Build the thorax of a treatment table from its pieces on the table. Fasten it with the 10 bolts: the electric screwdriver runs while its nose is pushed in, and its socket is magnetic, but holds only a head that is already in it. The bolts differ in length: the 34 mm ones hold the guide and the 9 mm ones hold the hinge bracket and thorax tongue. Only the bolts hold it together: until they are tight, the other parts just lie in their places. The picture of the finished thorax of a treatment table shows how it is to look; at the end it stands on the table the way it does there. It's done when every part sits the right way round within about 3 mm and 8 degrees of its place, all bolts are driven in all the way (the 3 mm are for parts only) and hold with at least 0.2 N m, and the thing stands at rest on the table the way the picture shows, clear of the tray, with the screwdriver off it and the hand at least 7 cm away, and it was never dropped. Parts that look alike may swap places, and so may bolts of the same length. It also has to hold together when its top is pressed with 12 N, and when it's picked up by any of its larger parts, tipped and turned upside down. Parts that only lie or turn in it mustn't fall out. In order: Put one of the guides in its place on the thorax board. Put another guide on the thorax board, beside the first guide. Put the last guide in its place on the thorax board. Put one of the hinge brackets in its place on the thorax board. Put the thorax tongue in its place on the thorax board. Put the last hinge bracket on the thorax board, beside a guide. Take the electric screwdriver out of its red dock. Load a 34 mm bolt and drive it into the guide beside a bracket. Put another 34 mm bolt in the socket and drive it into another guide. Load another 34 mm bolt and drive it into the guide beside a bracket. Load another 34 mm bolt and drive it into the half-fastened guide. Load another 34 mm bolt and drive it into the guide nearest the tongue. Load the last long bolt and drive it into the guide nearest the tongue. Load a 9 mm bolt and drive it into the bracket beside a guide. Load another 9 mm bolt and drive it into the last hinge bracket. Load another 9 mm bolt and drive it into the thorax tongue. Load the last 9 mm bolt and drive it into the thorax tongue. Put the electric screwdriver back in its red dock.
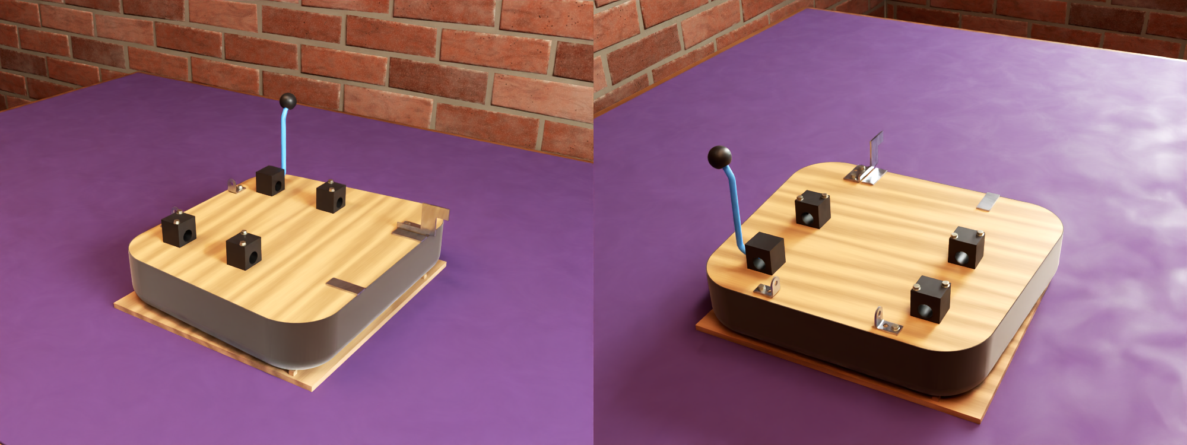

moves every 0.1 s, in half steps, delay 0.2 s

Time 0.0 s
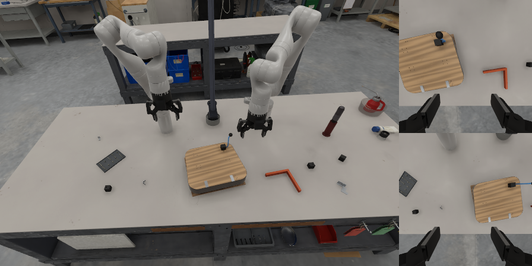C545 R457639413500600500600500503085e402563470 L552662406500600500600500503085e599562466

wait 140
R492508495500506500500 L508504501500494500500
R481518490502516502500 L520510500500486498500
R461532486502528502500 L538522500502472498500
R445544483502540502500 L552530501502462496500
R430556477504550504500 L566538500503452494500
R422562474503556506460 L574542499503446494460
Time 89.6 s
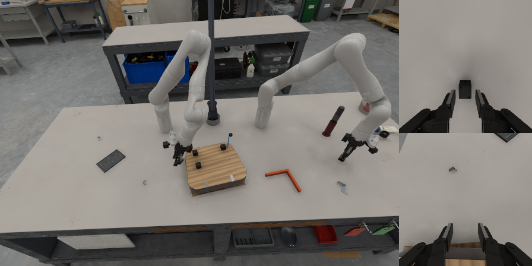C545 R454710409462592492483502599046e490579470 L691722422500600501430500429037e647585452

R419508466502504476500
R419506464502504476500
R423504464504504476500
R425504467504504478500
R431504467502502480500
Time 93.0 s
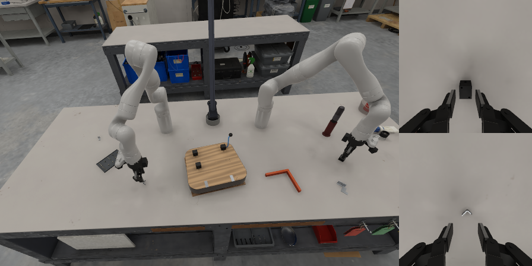C545 R413714391500600499490501600046e439576436 L691722422500600500430500429037e647585452

L498522500
L498520500
L500516500
hold
L502502500
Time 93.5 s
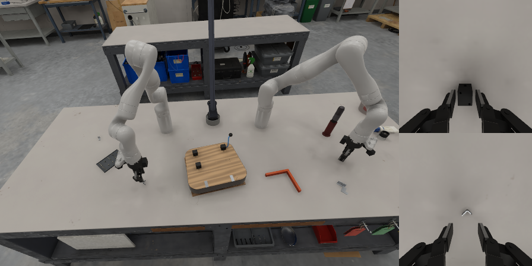C545 R413714391500600499490501600046e439576436 L691727422500600500430500429037e649587450

hold
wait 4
L500500500500500500478
hold
hold
hold
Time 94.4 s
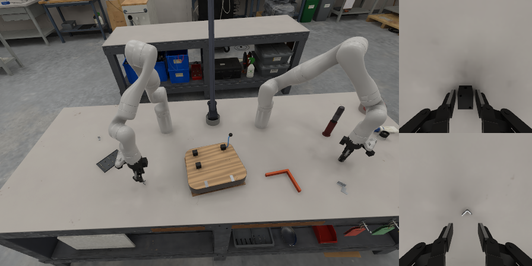C545 R413714391500600499490501600046e439576436 L691728422500600500430500429037e650588450

hold
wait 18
L500490500
L498474498
L482458498500496498500
L454452500500492500500
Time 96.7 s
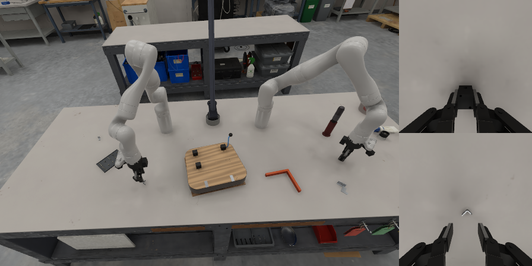C545 R413714391500600499490501600046e439576436 L691727422500600500430500429023e650588450

L422458500502488500500
L406466499500484500500
L392474498502482500500
L392474497502480500500
L392474494502482500500
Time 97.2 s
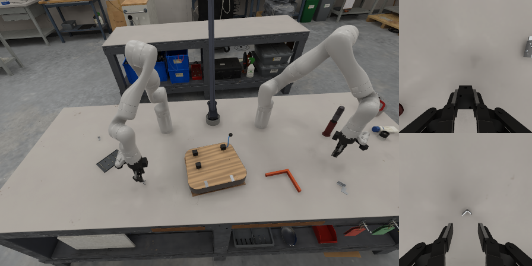C545 R413714391500600499490501600046e439576436 L674717422500600500438500422023e636578453

L394478496500482500500
L394478494500482500500
L392478493500480500500
L392478492502480500500
L395480490502482502500
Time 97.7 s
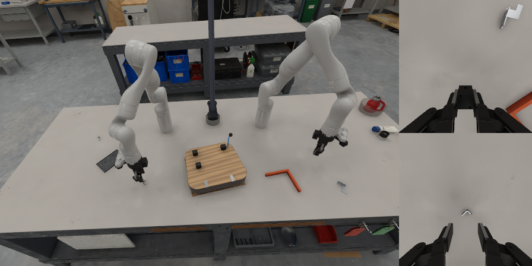C545 R413714391500600499490501600046e439576437 L649711420501600500451500413023e616569456

L396480490502482502500
L394482492500482500500
L396484494500484500500
L398488494500484500500
L398490496500484502500
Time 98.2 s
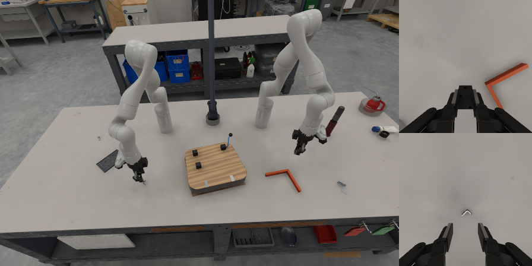C545 R413714391500600499490501600046e439576436 L618705418501600500468500405023e598564462

L398490496500484502500
L398488496500482502500
L396492494500482500500
L396496494500482500500
L394498496502482500500
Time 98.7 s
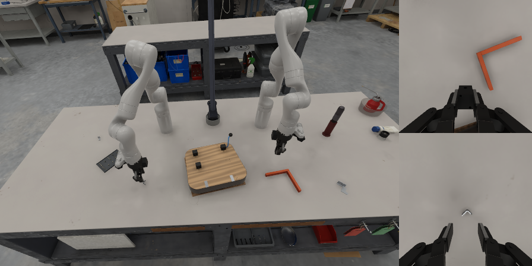C545 R413714391500600500490500600046e439576436 L593703417500600500482500402023e586562467

L394498498500482502500
L390500495500480502500
L388506493500480500500
L386506491500482500500
L391504489500482500500
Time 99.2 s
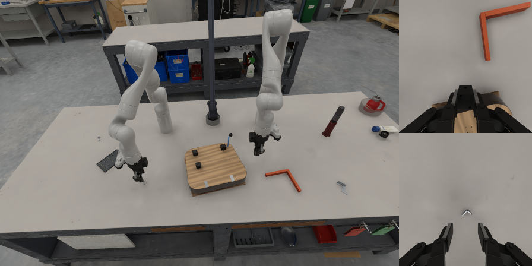C545 R413714391500600500490500600046e439576436 L562702415500600500502500400023e574564468

L395500486500482502500
L403498487502482502500
L418498492500486502500
L436500498500490500500
L462510502500494500500
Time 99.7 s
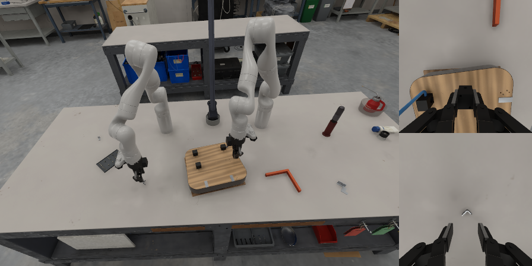C545 R413714391500600500490500600046e439576436 L535702412500600500518500402023e558569466

L484516500
L498514500
L500504498500500502500
hold
hold
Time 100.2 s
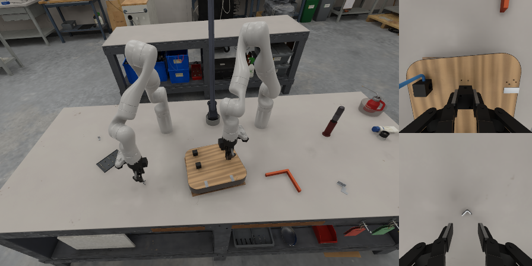C545 R413714391500600499490501600046e439576436 L527705412500600500522500402023e552572465

hold
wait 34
L500510502
L502520504
L502526504500498498500
L500520502
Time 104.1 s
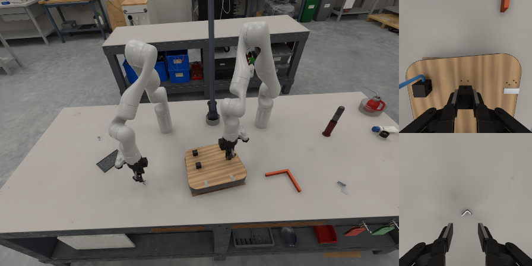C545 R413714391500600499490501600046e439576436 L528705412500600500522500402023e552572465

L498514502
L500510500
L500508500
L500508502
L500506502
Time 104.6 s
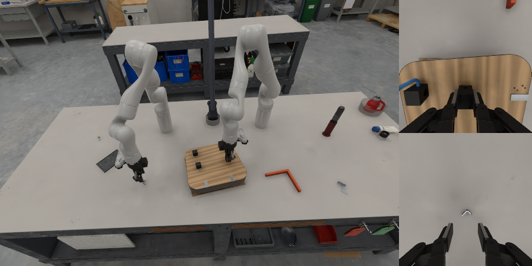C545 R413714391500600499490501600046e439576436 L528710413501600500523500403023e550574463

L502506500
L502504500
hold
L502502502500500500500
hold
